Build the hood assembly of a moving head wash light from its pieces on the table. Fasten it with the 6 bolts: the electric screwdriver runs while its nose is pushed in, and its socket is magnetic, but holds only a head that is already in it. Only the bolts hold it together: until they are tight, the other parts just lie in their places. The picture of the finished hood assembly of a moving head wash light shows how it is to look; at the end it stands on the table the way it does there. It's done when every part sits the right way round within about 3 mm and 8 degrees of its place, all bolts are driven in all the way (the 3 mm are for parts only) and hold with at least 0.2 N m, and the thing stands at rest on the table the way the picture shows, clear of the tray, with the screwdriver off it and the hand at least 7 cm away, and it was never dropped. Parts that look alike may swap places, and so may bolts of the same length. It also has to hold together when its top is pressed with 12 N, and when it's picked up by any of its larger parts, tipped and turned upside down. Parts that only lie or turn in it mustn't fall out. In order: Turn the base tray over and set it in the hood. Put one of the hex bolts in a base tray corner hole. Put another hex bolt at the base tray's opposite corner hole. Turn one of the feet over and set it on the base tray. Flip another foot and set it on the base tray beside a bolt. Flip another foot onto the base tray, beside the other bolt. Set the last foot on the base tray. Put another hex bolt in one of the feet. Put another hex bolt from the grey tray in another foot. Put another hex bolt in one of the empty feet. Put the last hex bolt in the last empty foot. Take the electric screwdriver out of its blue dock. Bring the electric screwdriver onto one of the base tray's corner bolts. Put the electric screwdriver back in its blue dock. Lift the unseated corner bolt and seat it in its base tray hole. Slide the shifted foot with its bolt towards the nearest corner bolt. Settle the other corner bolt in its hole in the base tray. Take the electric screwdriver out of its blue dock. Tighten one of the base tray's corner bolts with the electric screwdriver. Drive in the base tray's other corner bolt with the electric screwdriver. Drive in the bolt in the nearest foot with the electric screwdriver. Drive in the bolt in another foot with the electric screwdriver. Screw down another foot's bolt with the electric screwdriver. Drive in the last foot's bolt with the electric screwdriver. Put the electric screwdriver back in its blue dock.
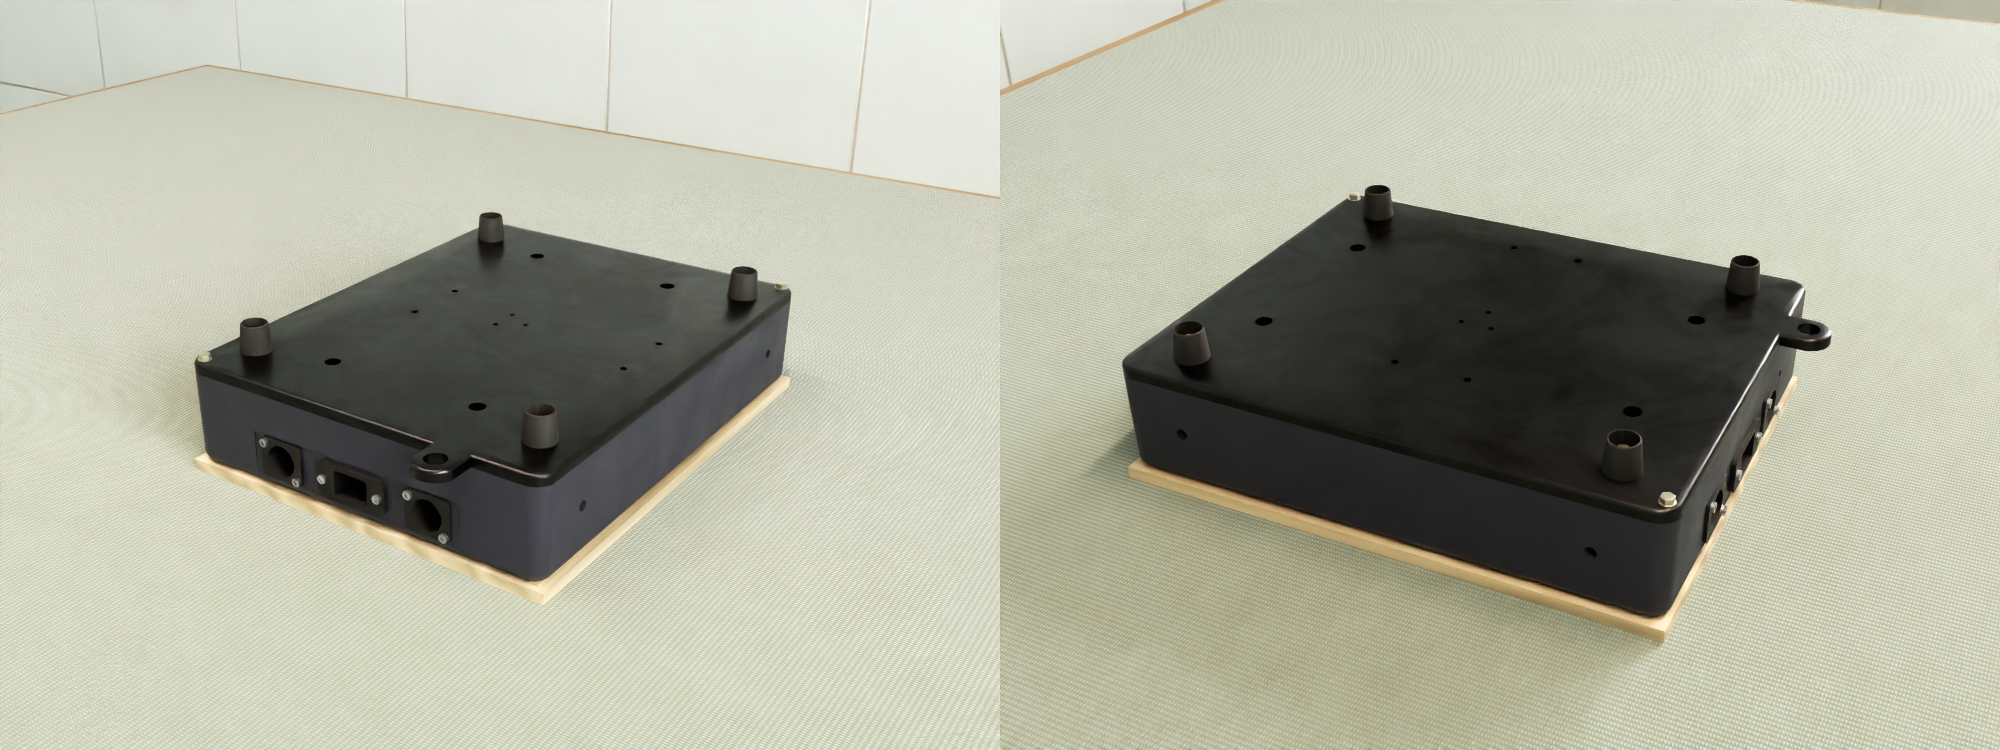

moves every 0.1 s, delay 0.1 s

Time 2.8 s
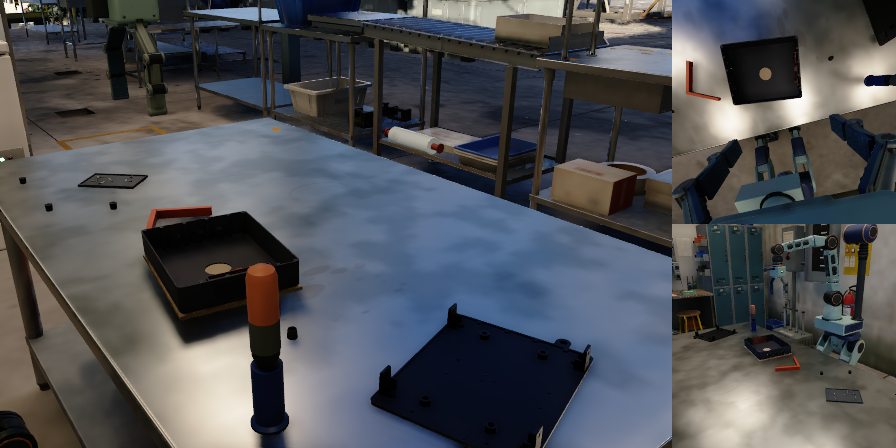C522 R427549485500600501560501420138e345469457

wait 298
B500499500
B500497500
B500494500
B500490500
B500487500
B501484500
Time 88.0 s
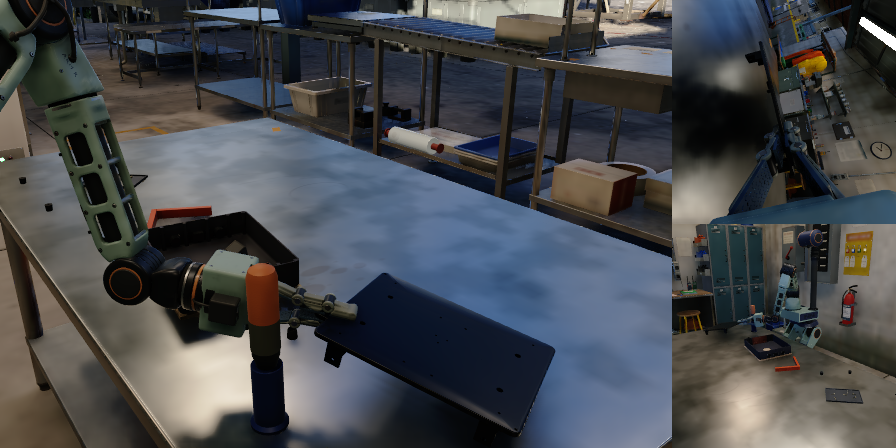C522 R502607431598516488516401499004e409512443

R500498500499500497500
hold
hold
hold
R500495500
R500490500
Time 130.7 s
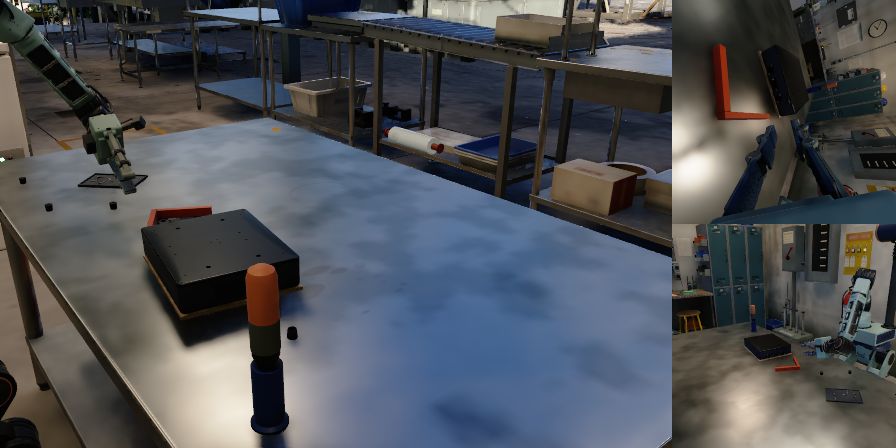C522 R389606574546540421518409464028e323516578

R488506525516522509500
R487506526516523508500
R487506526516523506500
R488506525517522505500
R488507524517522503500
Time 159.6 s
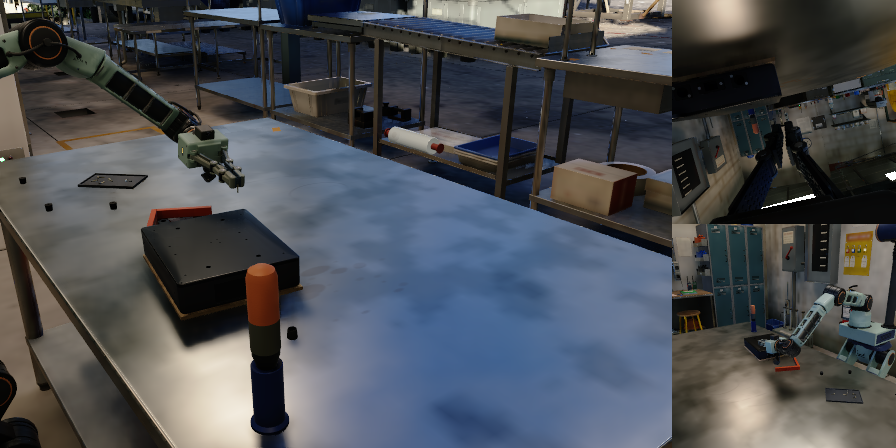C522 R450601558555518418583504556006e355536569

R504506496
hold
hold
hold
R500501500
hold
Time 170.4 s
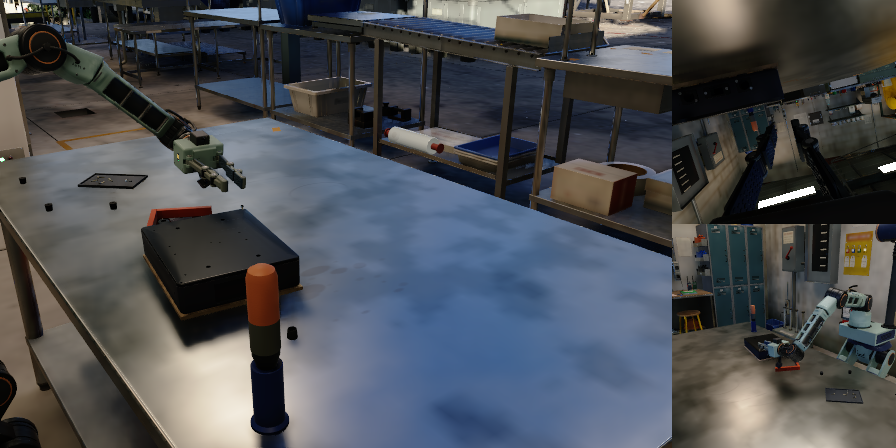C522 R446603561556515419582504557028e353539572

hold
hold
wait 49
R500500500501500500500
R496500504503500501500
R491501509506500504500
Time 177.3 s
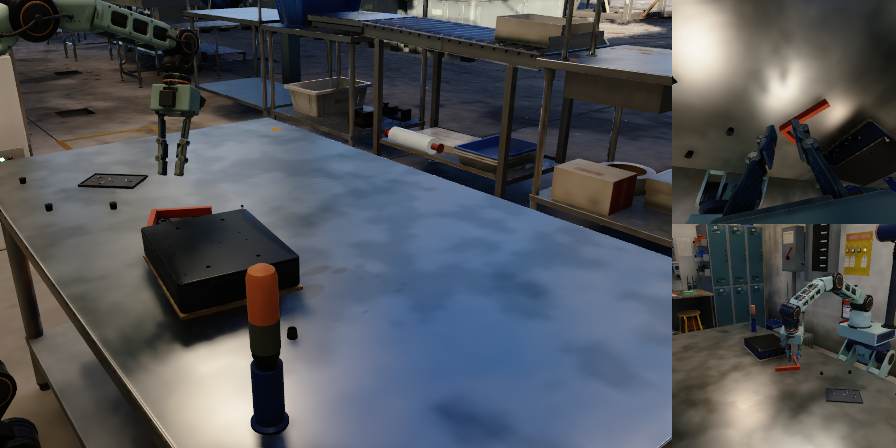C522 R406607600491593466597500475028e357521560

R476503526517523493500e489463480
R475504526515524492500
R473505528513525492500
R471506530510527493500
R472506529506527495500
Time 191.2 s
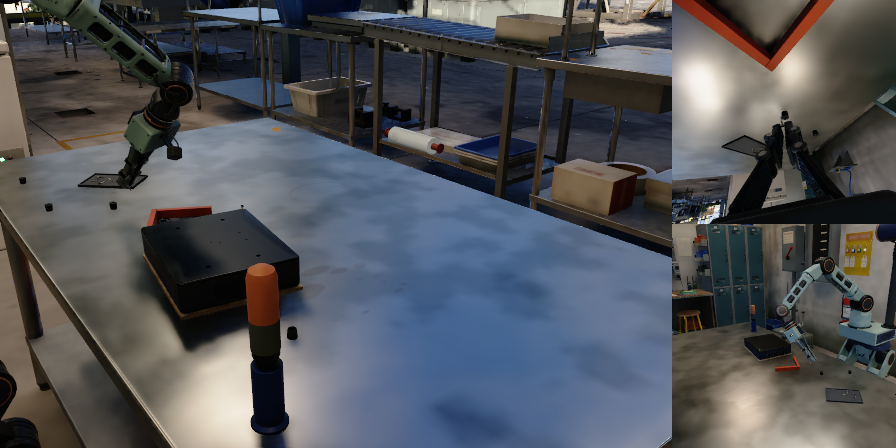C522 R384611587446578532454504412006e365503529

R519494456510516513500
R520496455511516513500
R520496454512516512500
R521496454513517511500
R520495453513517511500
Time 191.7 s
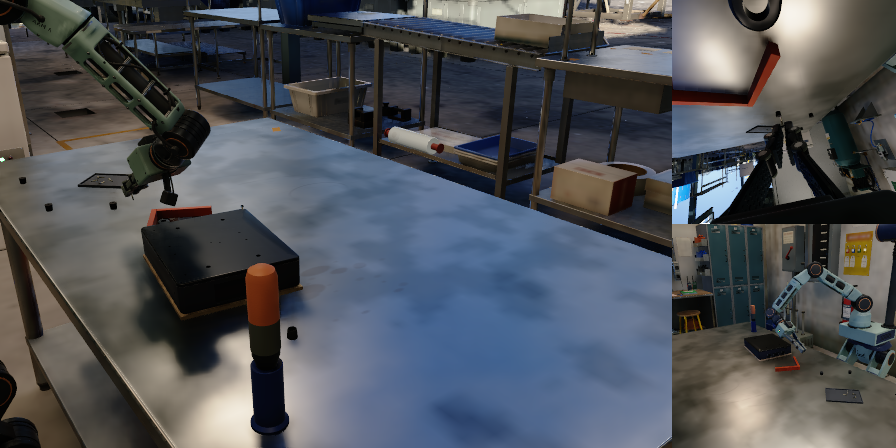C522 R395608562444554563427504431006e374510505

R518495456513516510500
R518495456513516508500
R519496454513517506500
R519496454511517505500
R520497453508517504500
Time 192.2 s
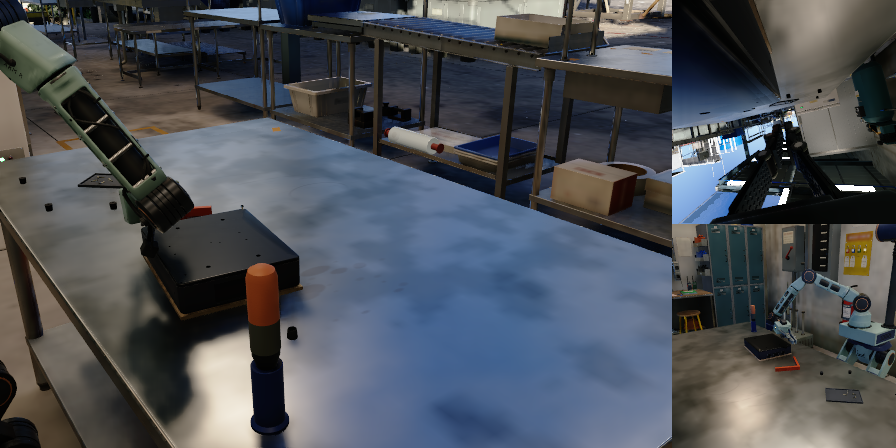C522 R405605540459529587410504456006e377521480

R521497452506517502500
R521498454503516501500
R522498453501517500500
R520497454500517500500
R520497452500517500500
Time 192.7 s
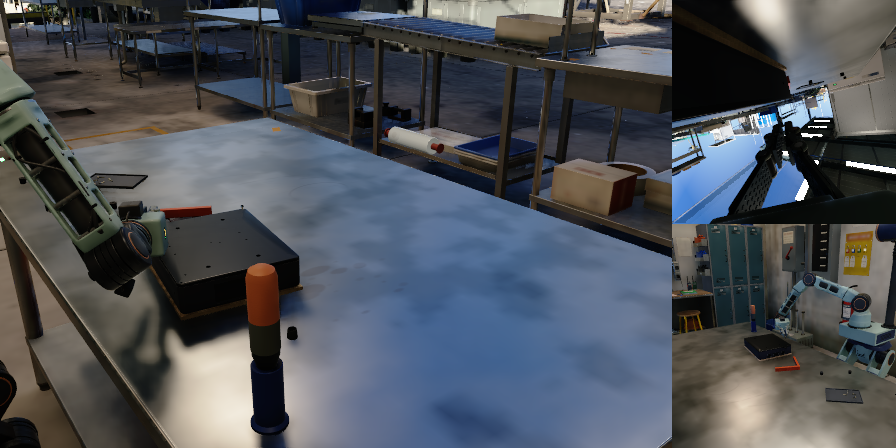C522 R417604512491516598401503490006e372525462

R522498453500517500500
R522498453500517500500
R521498454500517500500
R520500455500517500500
R519503458500516500500
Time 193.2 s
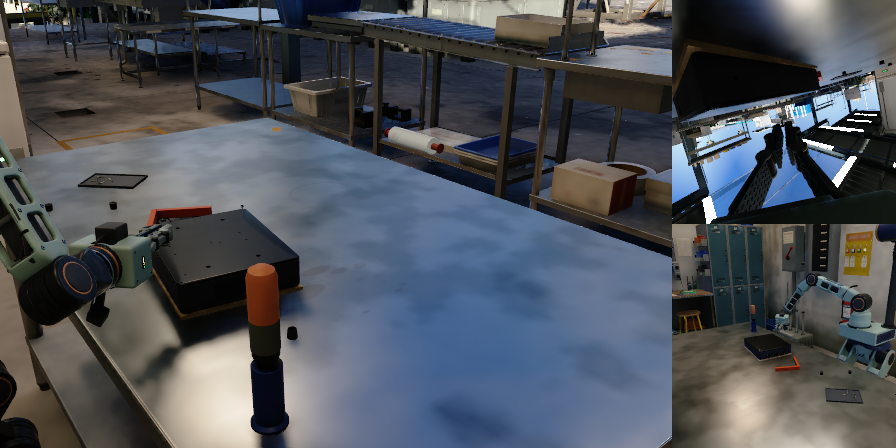C522 R429602486522517596402503522006e365527451

R515505466500513500500
R510507476500509500500
R506508485500506500500
R503506493
R501503499
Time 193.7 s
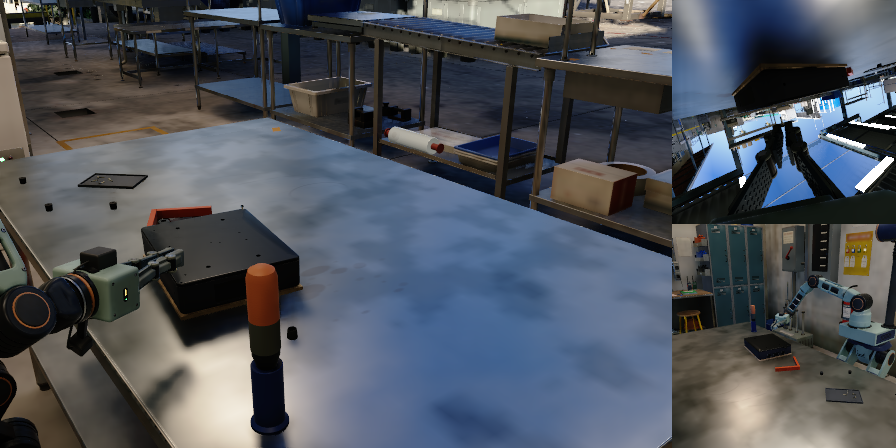C522 R436605470541516590409503541006e362531444

R500502501
hold
hold
hold
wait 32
R501502499
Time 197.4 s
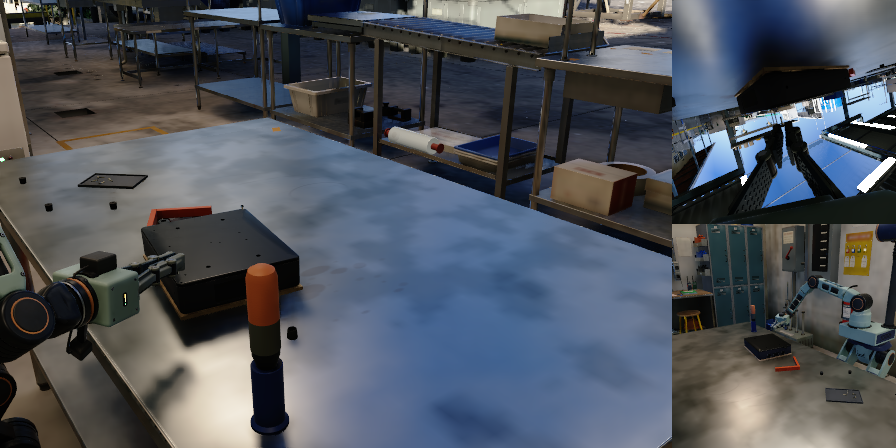C522 R436606470542516589409503542006e362531444

R502504499
R502505499500501499500
R502505500
R502505500
R501504500
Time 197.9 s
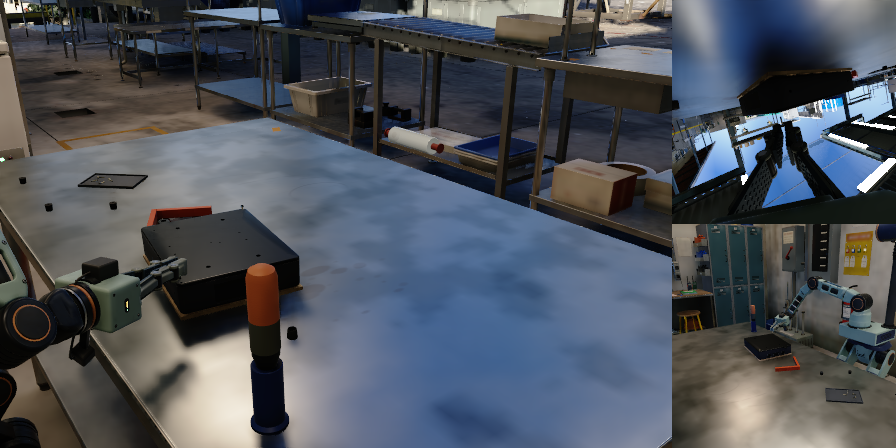C522 R437608469543516589410504543006e362533444

R501503500
hold
R500501500
R500502500
R500502500
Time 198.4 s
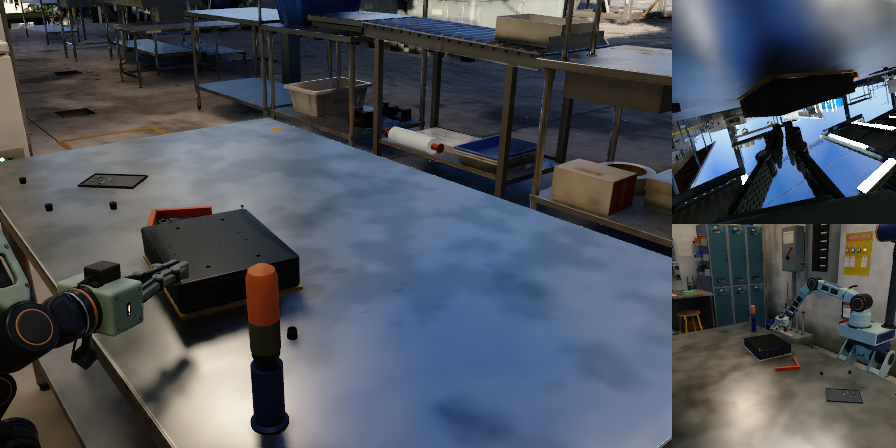C522 R437610469543516589410504543006e362535444

R500502500
hold
R500502500
R500499500
hold
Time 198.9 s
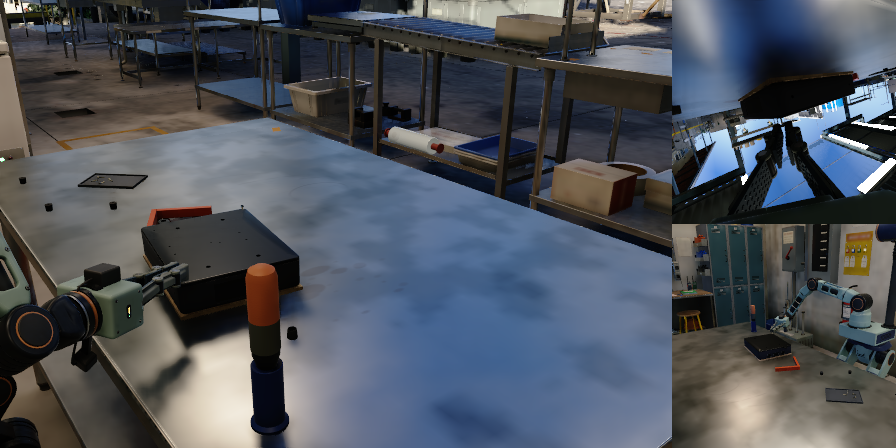C522 R437611469543516589410504543006e362535443

R500499500
hold
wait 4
R500501500
R501502501
hold
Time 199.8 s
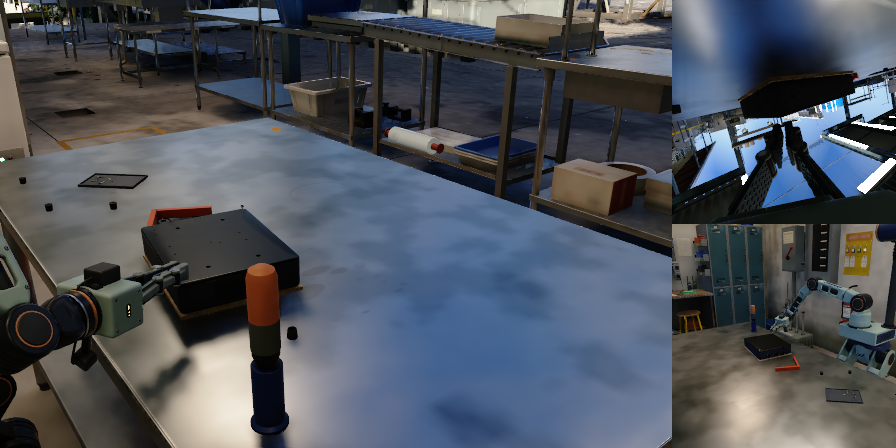C522 R437610469543516589410504543006e362535443

R502501500
R502500501
hold
R502500502
R501500502
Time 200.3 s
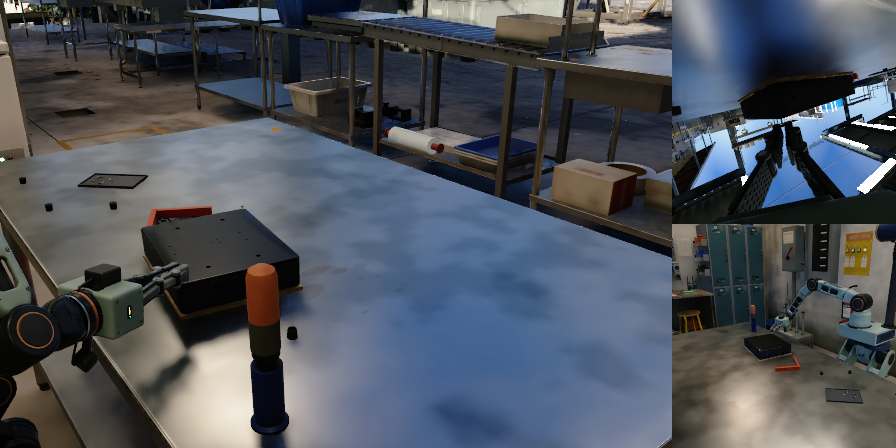C522 R437611469542516589409504542006e363536443

hold
R500500503
R500500502
R499500501
hold
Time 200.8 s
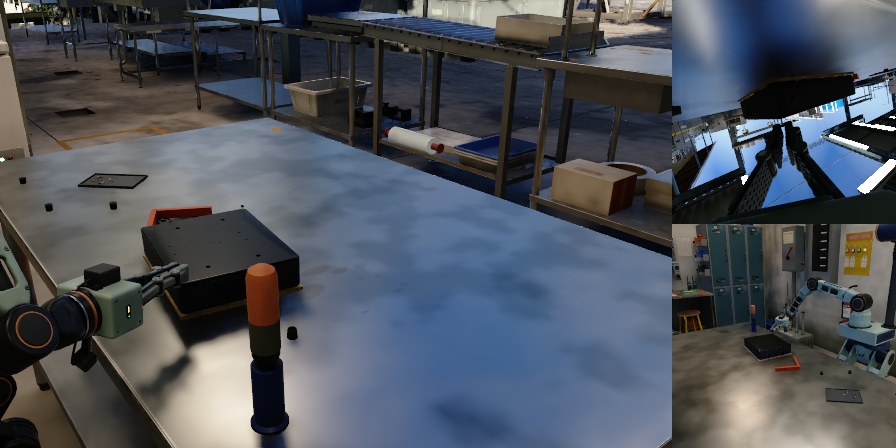C522 R437611469543516589410504543006e362535443

hold
R500500500
R501499499
hold
R502500499
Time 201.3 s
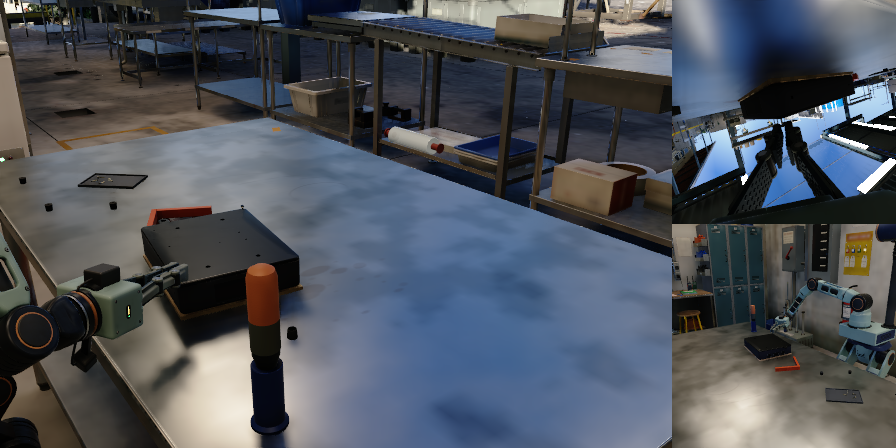C522 R437611469543516589410504542006e362535443

R502500500
R502500500
R502500501
hold
hold
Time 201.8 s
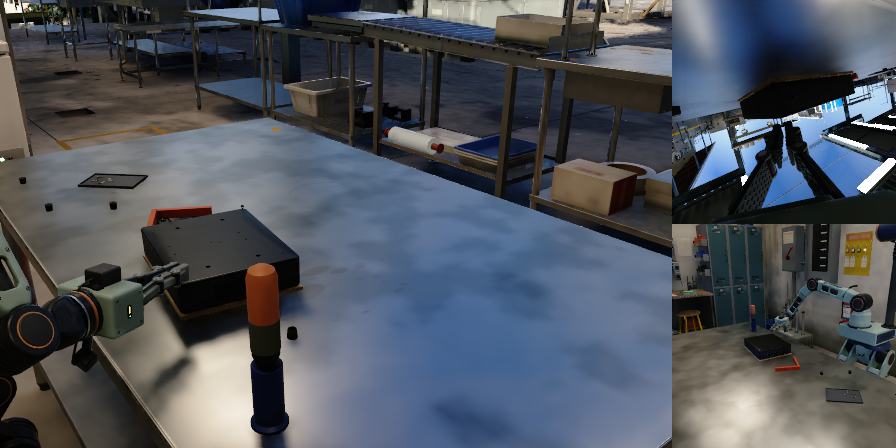C522 R437610469542516589409504542006e363536443

R501500501
hold
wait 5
R501501501
R501502501
R501503501
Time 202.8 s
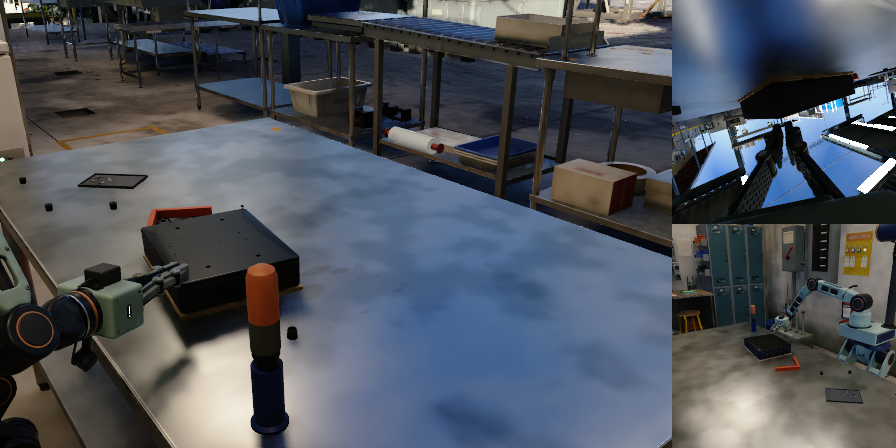C522 R437611469542516589410504542006e363535443

hold
R501501501500500500514
R501501501500500500506
hold
hold
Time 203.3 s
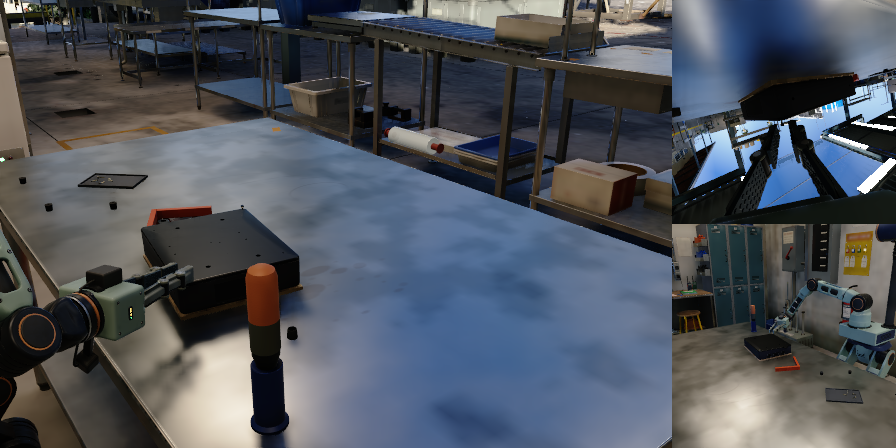C522 R438611470542516589409504542021e363536443

hold
hold
R500499499
R500498499
R499497499
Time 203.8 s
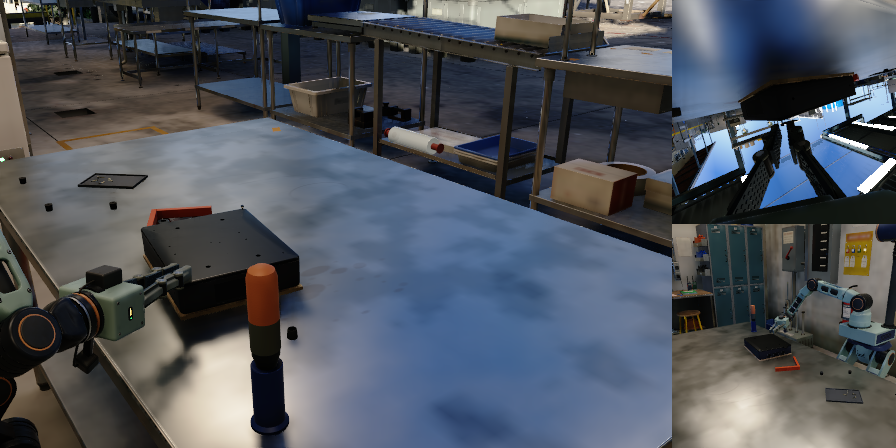C522 R438611469542516589410504542012e363536443

R499495499
R500492497500500500516
R500490494
R498489491
R497489490
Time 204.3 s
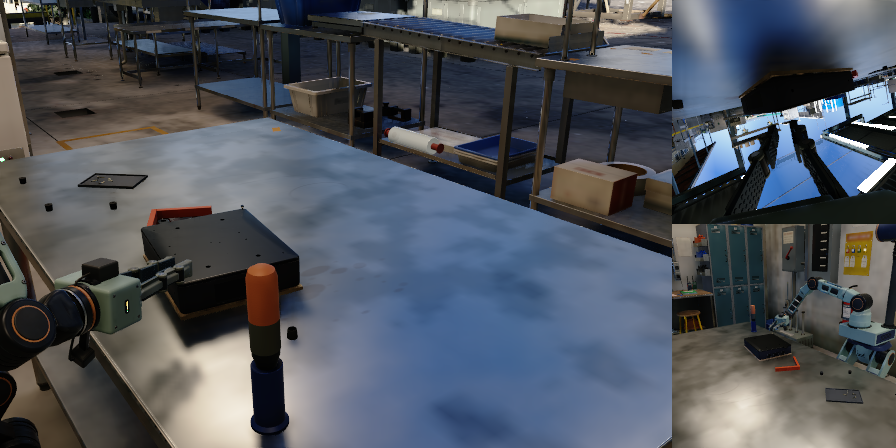C522 R437607467543516589410504543029e362534443

R498490490
R499493492
R499495495
hold
hold
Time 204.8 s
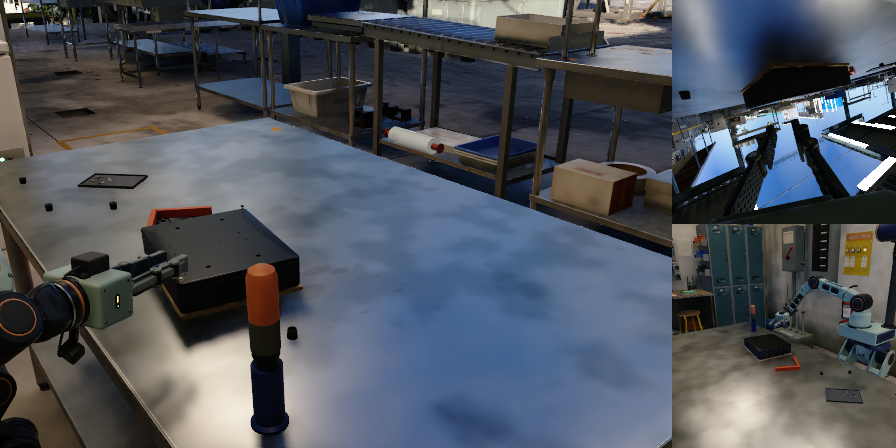C522 R436603463542516589410504542028e360532442

hold
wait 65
R500500500500500500505
R498500503
R496499509500499500500
R492497518499497501497
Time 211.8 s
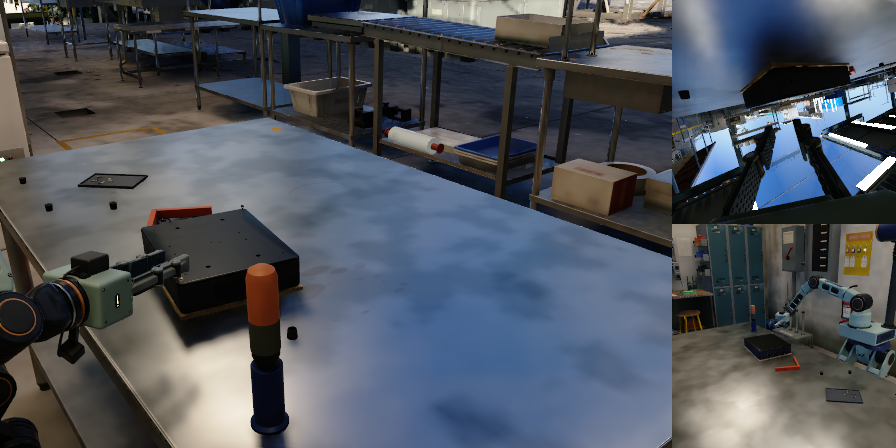C522 R436603464543516589410504542033e360532442

R488496527499495501500
R482496534499494501500
R478497540498492501500
R476497544498491501500
R478499545498492501500
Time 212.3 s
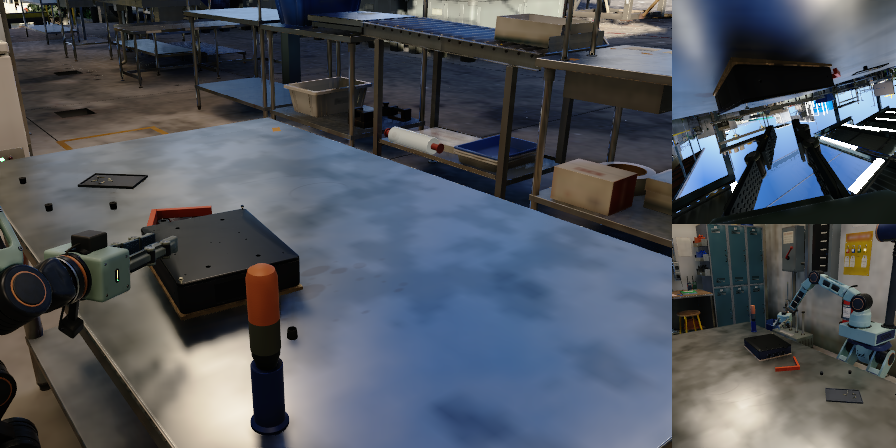C522 R429602477536518592407503536030e360522448

R479501544498492501500
R477501546498491501500
R477501547498491501500
R477503547498491501500
R476505546498492501500
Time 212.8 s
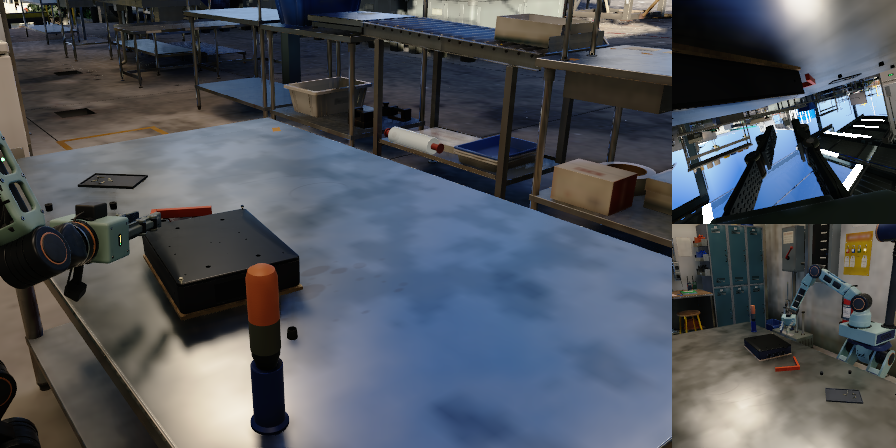C522 R416601504520522595402503520030e362512458

R476506544498492501500
R477506544497492500500
R478506545497491500500
R477507544498491501500
R478508543498492501500
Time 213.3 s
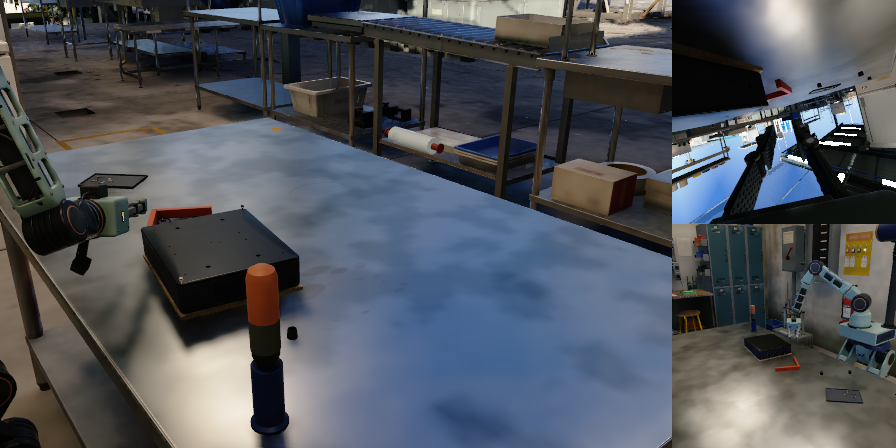C522 R403605529505526596400503504030e364507468

R478509544498492500500
R478509544497492500500
R477510545497492500500
R477511545498493500500
R477513544498493501500
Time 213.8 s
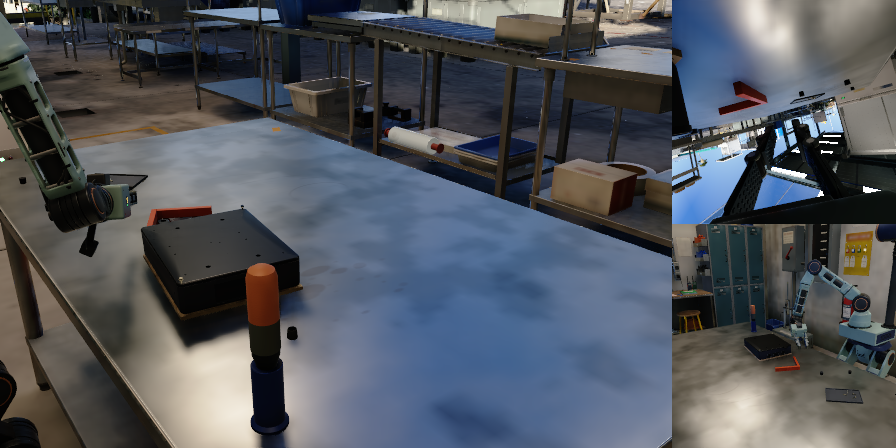C522 R390609553490530595401502489030e369507479

R478514542498493500500
R478515542498493500500
R480516539498493500500
R482516533498494500500
R487514526498497500500
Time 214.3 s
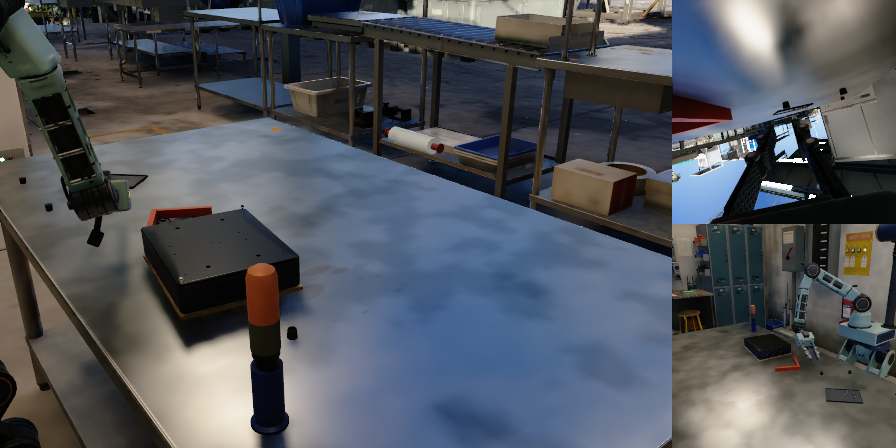C522 R378617576477533592403501475030e375512492

R491512518499498500500
R496509510
R499505504
hold
hold
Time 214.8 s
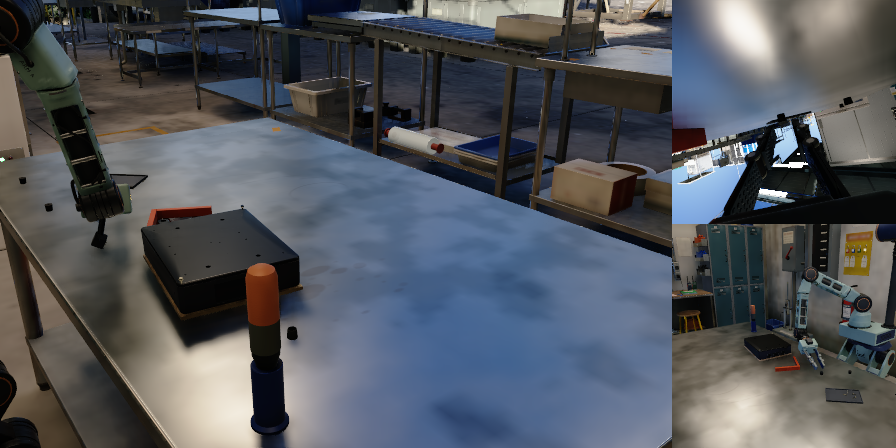C522 R374623585474534590404501472030e378517497

R500500500
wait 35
R500501501
R500501503
R500502505500500499500
R499502506
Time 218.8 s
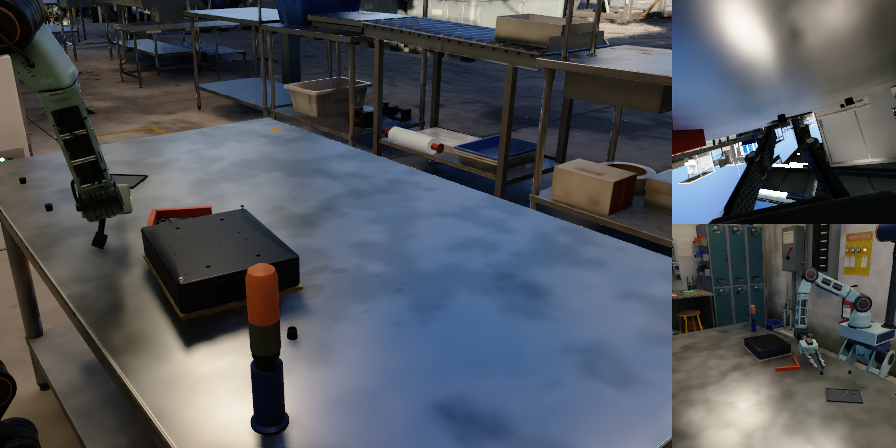C522 R374623586474534590404501472030e379517498

R499502505
R499502505
R499502505
R499502505499500500500
R499503505
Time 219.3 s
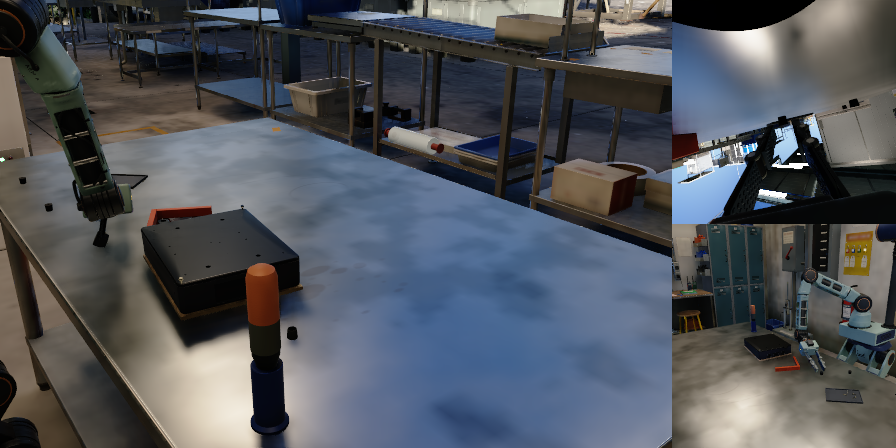C522 R373625589474535590404502472030e379519499

R499502505
R499502504
R499501504
R499501503
R499502501
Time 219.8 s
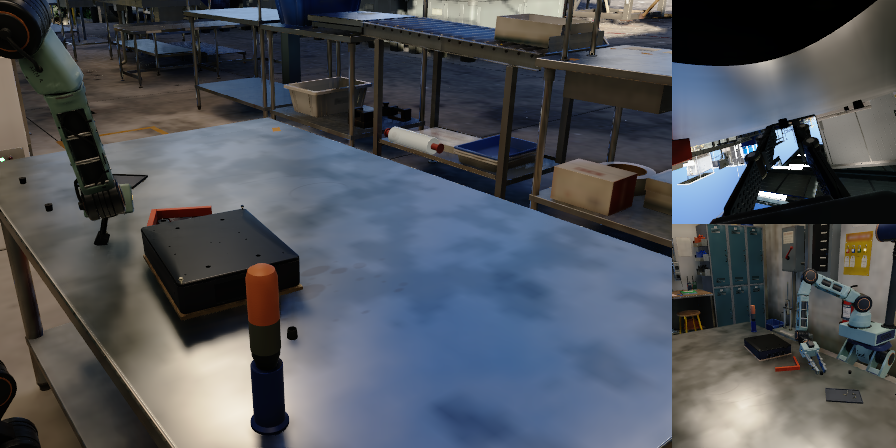C522 R373626591474535590404501472030e380519501

R500503500
R500503500
R500503500
R500503500
hold
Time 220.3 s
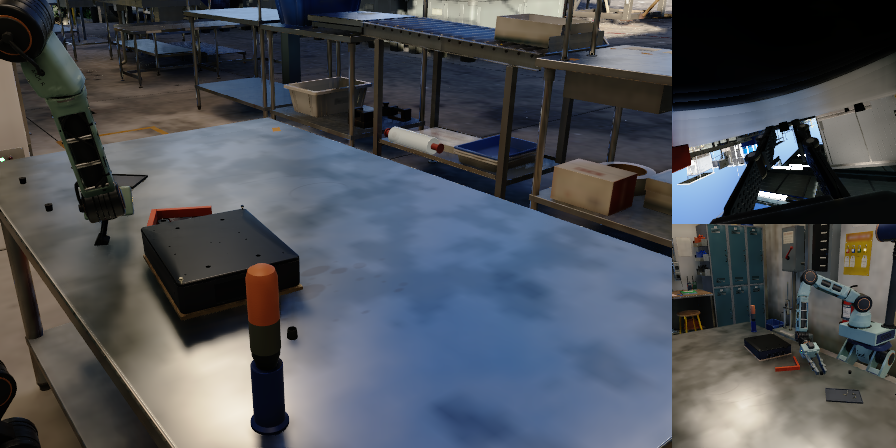C522 R373627591474535590404502472030e380521501

R500500500
hold
hold
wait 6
R499500501500500500479
hold
